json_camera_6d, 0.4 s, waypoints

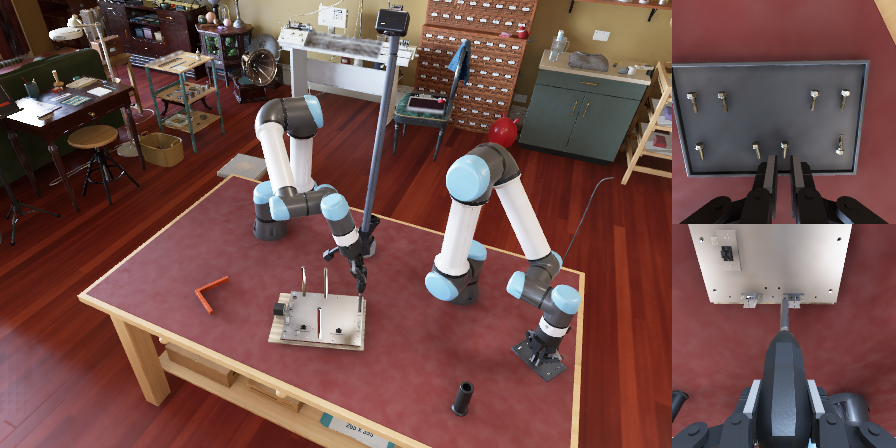R 84 160 1473, 32 77 55, 9 -60 79, 32. L 648 430 1448, -2 79 61, 50 54 -68, 10. Camera 1252, 2 -79 -61
{"right": {"position": [0.084, 0.160, 1.473], "rotation": [-0.942, 0.205, 0.264, 0.092, -0.601, 0.794], "gripper": 0.032}, "left": {"position": [0.648, 0.430, 1.448], "rotation": [0.869, -0.289, 0.402, 0.495, 0.536, -0.684], "gripper": 0.010}}

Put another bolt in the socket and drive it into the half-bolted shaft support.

{"right": {"position": [0.084, 0.163, 1.475], "rotation": [-0.942, 0.205, 0.265, 0.092, -0.601, 0.794], "gripper": 0.022}, "left": {"position": [0.648, 0.430, 1.448], "rotation": [0.869, -0.289, 0.402, 0.495, 0.536, -0.684], "gripper": 0.010}}
